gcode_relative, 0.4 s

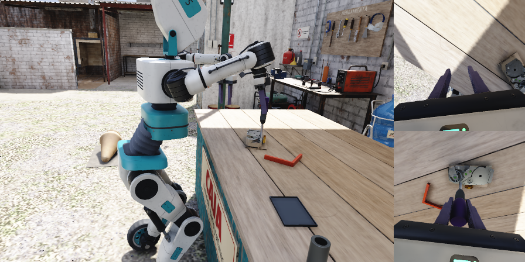R 525 -115 190, 19 -15 -97, 65 76 0, 36. L 483 235 163, 5 0 -100, 47 -88 3, 50. Base. Camera -241 -1159 479, 34 89 -31, 93 -35 3

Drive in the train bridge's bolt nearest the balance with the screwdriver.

T1 G91 G1 X-0.2 Y1.1 Z-1.8 A0.0 B0.0 C0.0 S25.8
